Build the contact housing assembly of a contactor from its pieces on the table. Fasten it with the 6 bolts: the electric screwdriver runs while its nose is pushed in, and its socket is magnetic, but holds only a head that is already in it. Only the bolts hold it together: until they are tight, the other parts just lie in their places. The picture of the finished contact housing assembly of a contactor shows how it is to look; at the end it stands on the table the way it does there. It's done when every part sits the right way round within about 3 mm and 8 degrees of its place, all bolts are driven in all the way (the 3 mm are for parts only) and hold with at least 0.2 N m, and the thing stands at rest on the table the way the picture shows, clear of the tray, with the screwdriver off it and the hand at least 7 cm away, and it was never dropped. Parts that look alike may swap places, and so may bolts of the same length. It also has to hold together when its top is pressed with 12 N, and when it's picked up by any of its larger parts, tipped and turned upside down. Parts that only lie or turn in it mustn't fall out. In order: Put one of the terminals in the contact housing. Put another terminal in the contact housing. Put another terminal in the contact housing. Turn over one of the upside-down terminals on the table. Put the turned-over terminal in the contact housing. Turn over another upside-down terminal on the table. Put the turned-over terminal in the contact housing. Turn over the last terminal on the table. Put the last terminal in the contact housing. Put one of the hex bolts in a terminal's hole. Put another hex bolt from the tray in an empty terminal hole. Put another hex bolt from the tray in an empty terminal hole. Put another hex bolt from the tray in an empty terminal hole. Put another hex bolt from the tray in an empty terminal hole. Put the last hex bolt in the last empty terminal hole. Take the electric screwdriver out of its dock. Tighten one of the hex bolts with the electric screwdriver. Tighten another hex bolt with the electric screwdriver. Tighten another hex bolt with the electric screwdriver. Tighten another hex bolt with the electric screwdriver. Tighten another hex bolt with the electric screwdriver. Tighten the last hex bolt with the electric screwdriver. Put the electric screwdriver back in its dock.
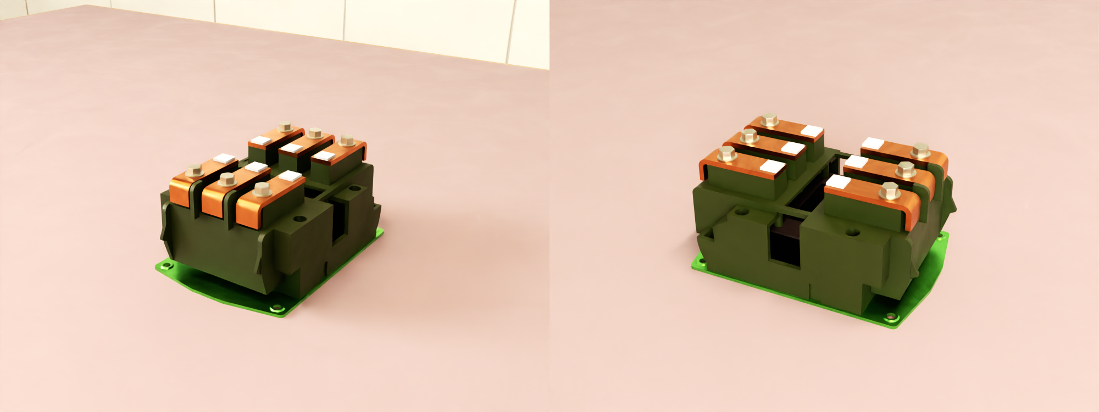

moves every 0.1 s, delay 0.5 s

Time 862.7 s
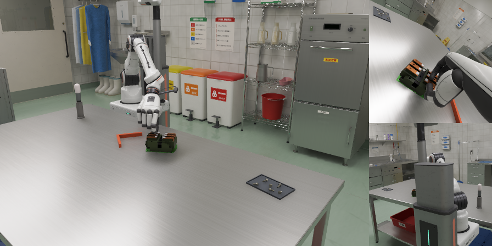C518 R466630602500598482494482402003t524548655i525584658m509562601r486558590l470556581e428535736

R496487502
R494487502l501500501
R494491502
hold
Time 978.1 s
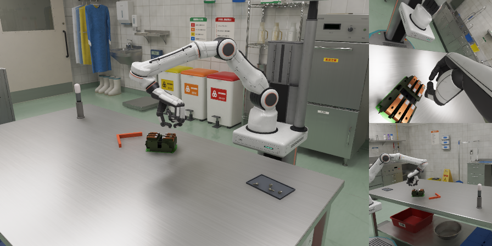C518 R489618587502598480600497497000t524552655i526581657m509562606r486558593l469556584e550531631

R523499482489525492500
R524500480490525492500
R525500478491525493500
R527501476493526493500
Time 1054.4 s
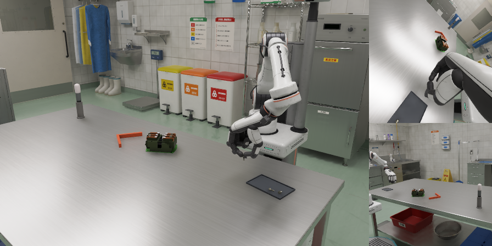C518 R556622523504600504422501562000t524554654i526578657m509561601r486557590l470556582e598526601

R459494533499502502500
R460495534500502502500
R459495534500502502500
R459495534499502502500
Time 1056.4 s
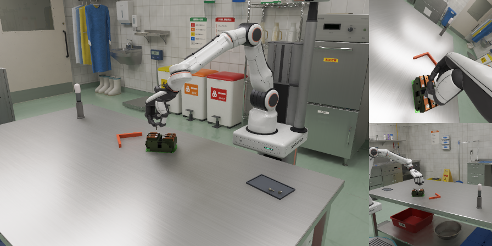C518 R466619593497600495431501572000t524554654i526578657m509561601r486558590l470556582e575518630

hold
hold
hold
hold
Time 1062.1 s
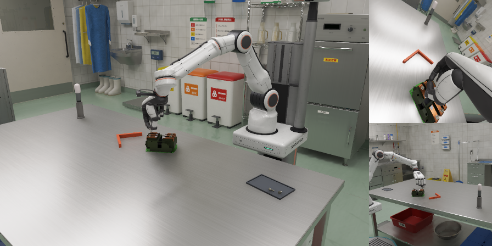C518 R462623596498600497460502592000t524554654i526578657m509561601r486558590l470556582e565525624

R500501501500523499500
R500501501500523500500
R501501501500523500500
R501501501500522499500
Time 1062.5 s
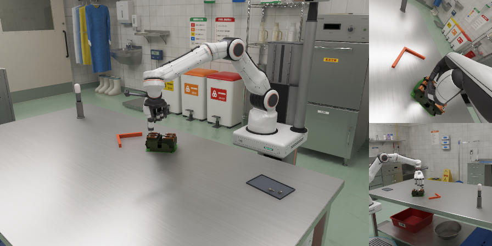C518 R462623596498600498495502600000t524554654i526578657m509561601r486557590l470556582e556533619

R501501500500521499500
R501501500499517500500
R501501501499513500500
R500500501500508499500
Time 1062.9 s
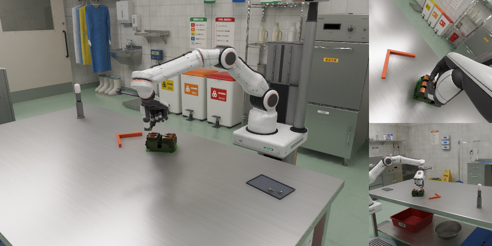C518 R462624596498600499534502594000t524554654i526578657m509561601r486557590l470556582e546544616

hold
hold
hold
hold
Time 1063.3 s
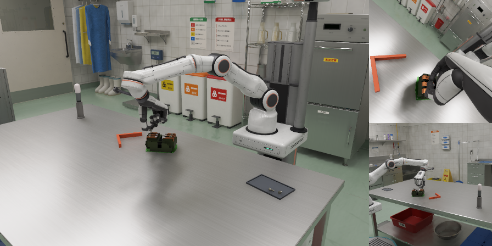C518 R463624596498600499556502583000t524554654i526578657m509561601r486557590l470556582e541550615

hold
hold
hold
hold
hold
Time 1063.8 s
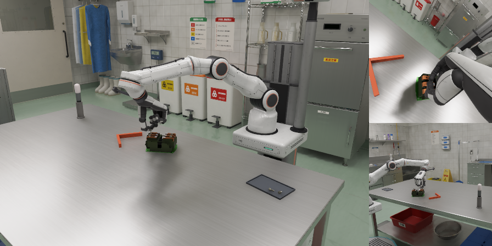C518 R462624596499600499559501580000t524554654i526578657m509561601r486557590l470556582e539554615

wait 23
R501500501
R501501502
R501501502
R501500501
hold
hold
hold
hold
hold
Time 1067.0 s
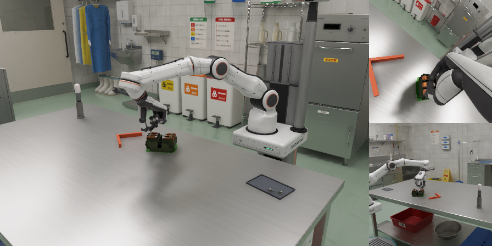C518 R462625597499600499559501580000t524554654i526578657m509561601r486557590l470556582e539553615

hold
hold
hold
hold
hold
hold
R500499500
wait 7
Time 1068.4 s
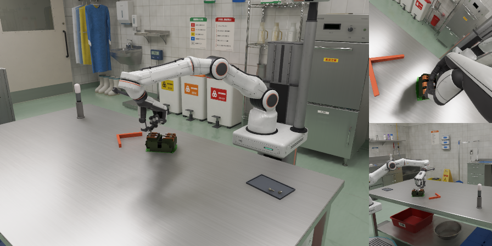C518 R462625596499600499559501580000t524554654i526578657m509561601r486557590l470556582e538554615

hold
hold
hold
hold
R501501501
R501503501e501503500
R501503500
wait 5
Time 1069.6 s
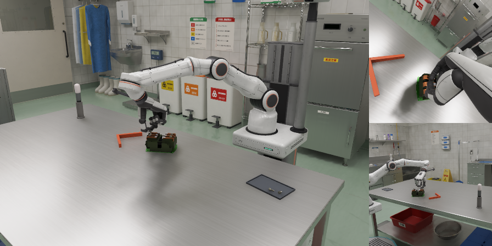C518 R462626597499600499559501580000t524554654i526578657m509561601r486557590l470556582e538554615

hold
hold
hold
hold
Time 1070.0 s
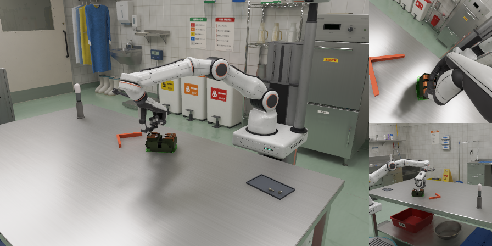C518 R462626596499600499559501580000t524554654i526578657m509561601r486557590l470556582e538555615

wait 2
R501500501
R502501501
hold
R501501500
hold
R501502501
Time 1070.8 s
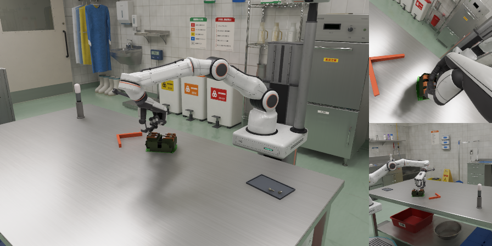C518 R462626597499600499559501580000t524554654i526578657m509561601r486557590l470556582e538554615

hold
hold
hold
hold
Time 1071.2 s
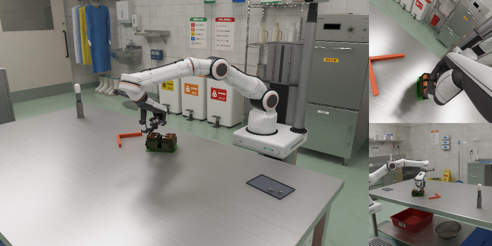C518 R462627596499600499559501580000t524554654i526578657m509561601r486557590l470556582e538554615

hold
Ri500499500
Rt500501500i500499500
Rt500499500i500501500
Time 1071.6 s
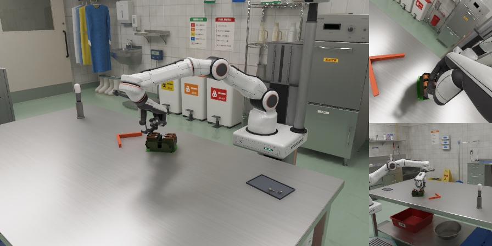C518 R462628597499600499559501580000t524554654i526578657m509561601r486557590l470556582e539554615

R501497500t500498500i500501500
R501494500
R501491500t500499500i500501500m500500502r500500502l500500501
R503490500m500500503r500500503l500499502
R505489498m500500503
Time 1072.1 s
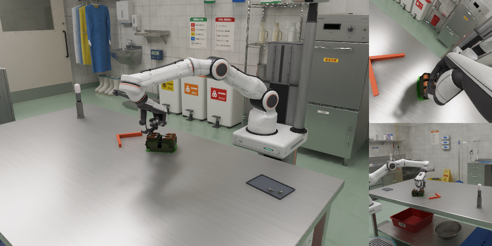C518 R462628597499600499559501580000t525555654i526578657m509561601r486557590l470556582e539554615

R506489496m500500502r500500502l500499502
R508491495
R507494497m500500501
R504497499
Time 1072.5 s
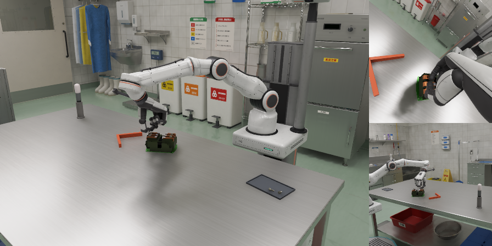C518 R462626597499600499559501580000t524553654i526579657m509562602r486557590l470556582e539554615

hold
Rm500501501
hold
hold
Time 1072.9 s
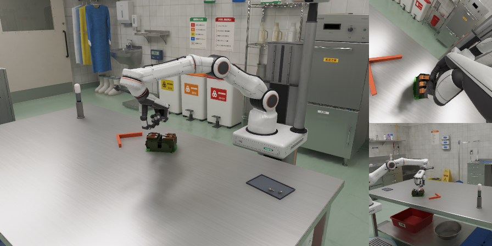C518 R465621595499600499559501580000t524553654i526580657m509561604r486557593l470555584e540552615

hold
hold
hold
hold
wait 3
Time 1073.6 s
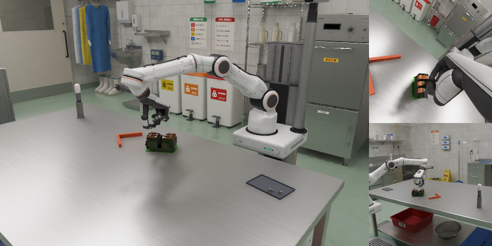C518 R465621594499600499559501580000t524553654i526580657m509562606r486557594l470555585e541551615

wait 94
R501497500
R502495500
R504493498
R506492496t500499500i500502499
R511491492t500498500i499503499
R516491488
R525492480499501499500
R533492473t500499500
R538494469499501499500
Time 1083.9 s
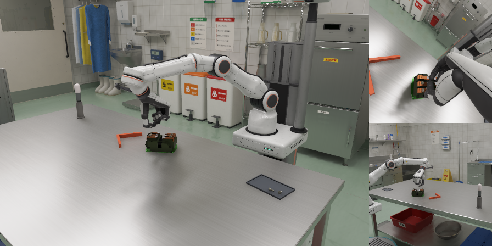C518 R466619594499600499559501580000t524553654i526580657m509562606r486557594l470555585e541551615

R542496466499501498500
R542498466
R542499466499501498500
R542500467499501498500
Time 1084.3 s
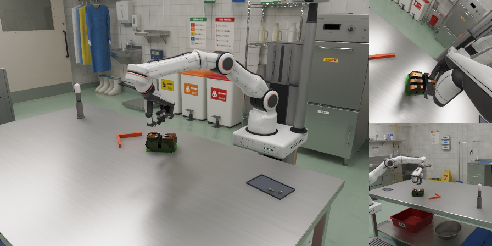C518 R474615587499600498560502580000t524551655i526583656m509562606r486557594l470555585e547545613

R542500467499501498500
R541501467499502497500
R542502467
R541503467498501498500
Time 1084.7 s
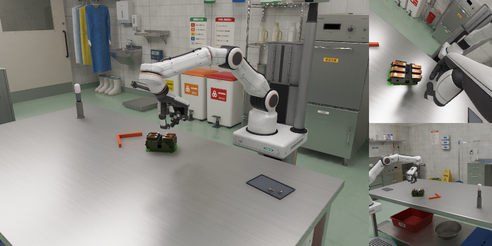C518 R492614572500600498561502579001t524550654i526583656m509562606r486557594l470555585e556540608

R540503467498501498500
R541504466498501498500
R540506467498501498500
R540506467498501498500
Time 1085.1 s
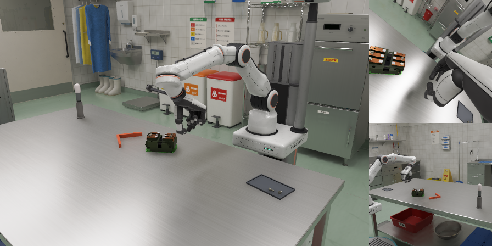C518 R510615557502600497563501578001t524550654i526583656m509562606r486557594l470555585e563538604

R539506467498501498500
R540507466498501498500
R540508466498501498500
R539509467498501498500
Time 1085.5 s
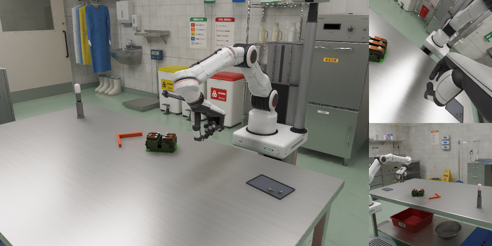C518 R528617542504600496564500577001t524550654i525583656m509562606r486557594l470555585e569539598

R539510467497501498500
R538511467497501498500
R538512466497501498500
R537514467
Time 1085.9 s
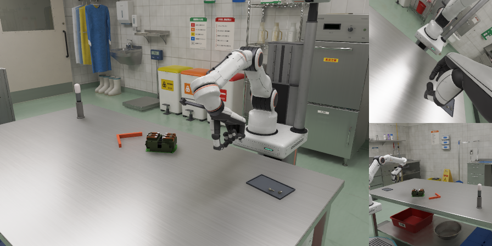C518 R543619529506600495565500576001t524550654i525583656m509562606r486557594l470555585e573541593

R538516468498501498500
R534519471
R526520477497501499500
R517518484
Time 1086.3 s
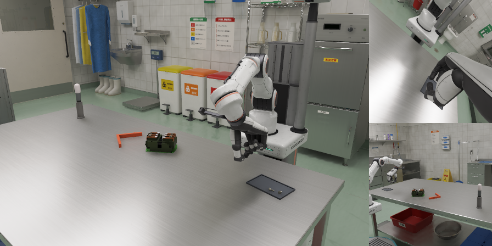C518 R563625513508600494566499575001t524550654i525583656m509562606r486557594l470555585e579550582

R509515490
R504512496
R501508499498500499500
R499503500
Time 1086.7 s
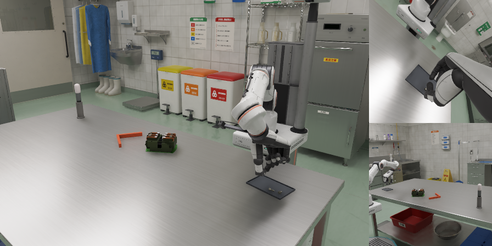C518 R577631501509599494567498574001t524550654i525583656m509562606r486557594l470555585e583559575

R499501501
hold
hold
hold
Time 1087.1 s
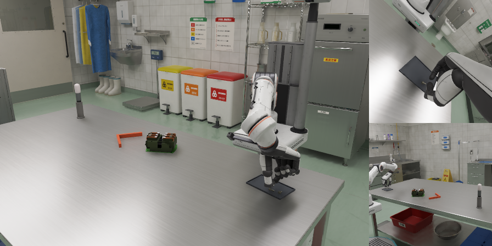C518 R583639496509599492567500574001t524550654i525583656m509562606r486557594l470555585e585564572

hold
hold
hold
hold
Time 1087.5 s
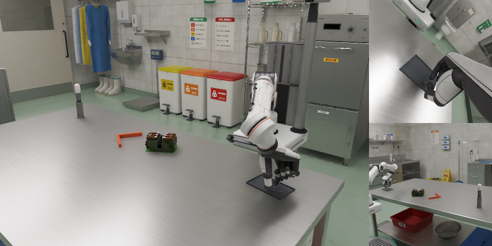C518 R583640496510599491567500574001t524550654i525583656m509562606r486557594l470555585e585564573

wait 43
R498500502
R495501505
R493502507
R492503507500501500500
R493504506
R495504506
R497503504
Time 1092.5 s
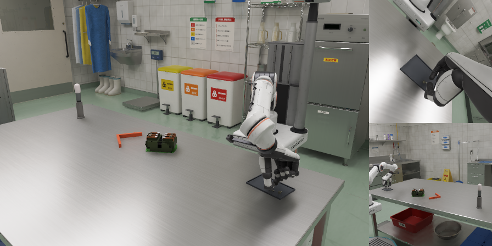C518 R582641496510599491567500574001t524550654i525583656m509562606r486557594l470555585e584563573

R499502502
R501501502
R502500503
R502499503
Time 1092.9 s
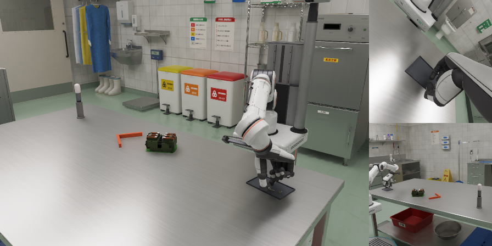C518 R579642498510599491568500573001t524550654i525583656m509562606r486557594l470555585e583562574

R502498503
hold
hold
R499500501
